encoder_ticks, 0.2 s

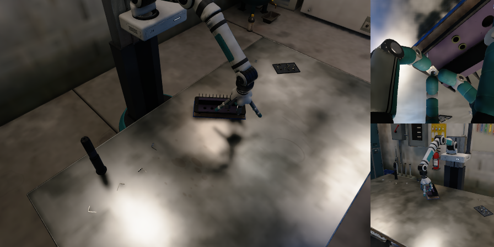R joints 1 68 62 12 57 -132, 709 27 75, -11 17 -98, -53 82 21, 17, tips 0 -16 133, 107 -35 135, 10 13 132, -10 14 132, -107 -35 134. Torso joints 755. Base. Camera 1129 -772 973, -46 46 -76, 71 70 -1
2064,2825,2757,2183,2692,550,17,0,-16,133,107,-35,135,10,13,132,-10,14,132,-107,-35,134,755,0,0,2048

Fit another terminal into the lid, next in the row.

2034,2720,2910,2113,2589,602,3,0,-13,130,107,-34,134,8,11,131,-8,11,130,-108,-35,134,755,0,0,2048
